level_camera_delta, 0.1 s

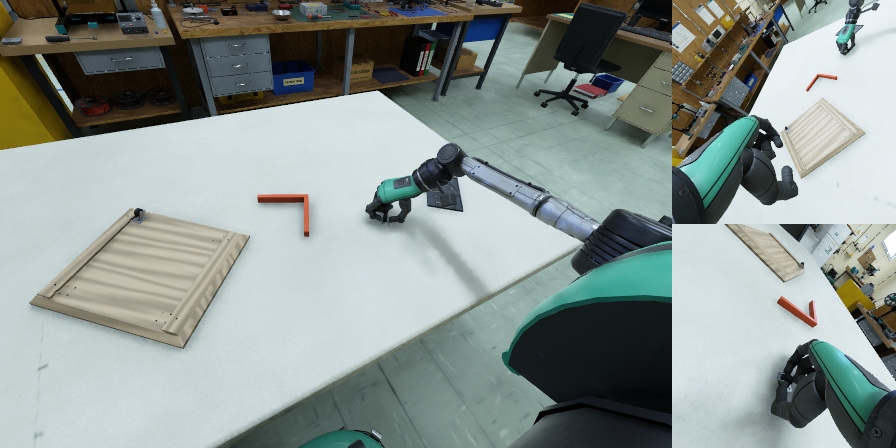R 157 522 505, -5 100 1, -99 -5 11, 9, tips 18 30 106, 18 64 108, 6 44 74, -10 40 66, -22 40 59. L -427 190 161, 0 100 0, -31 0 -95, 17, tips 17 -24 106, 17 -70 108, 7 -44 74, -10 -40 66, -22 -40 59. Base. Head -27 40. Camera 523, 5 73 68, 100 -6 0

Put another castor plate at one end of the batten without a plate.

R500500500500500500493t500506498i501495497m500500497r500500497l501500497 L500500500500500500499t500500500i499500500m500500499r500500500l500500500 B500500500 E500500
